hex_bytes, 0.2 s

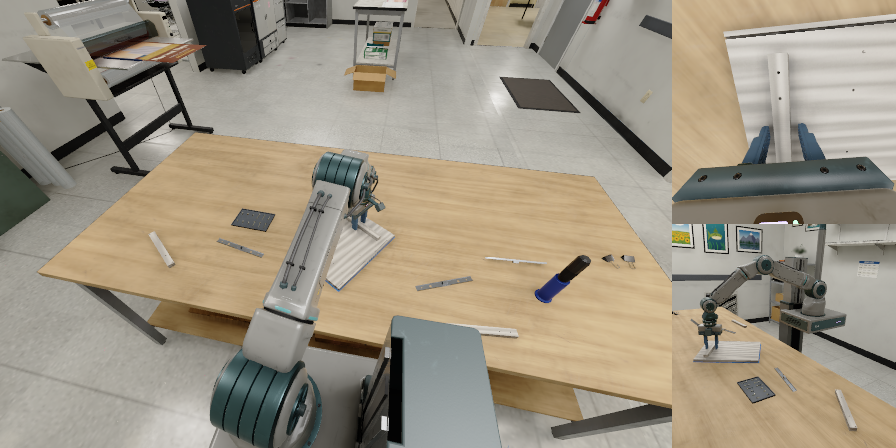R 88 753 711, 0 100 0, -68 0 -73, 40. Base. Head -80 47. Camera 785, 0 73 68, 100 0 0

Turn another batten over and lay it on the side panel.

80180A75F800800800A35800800800800800
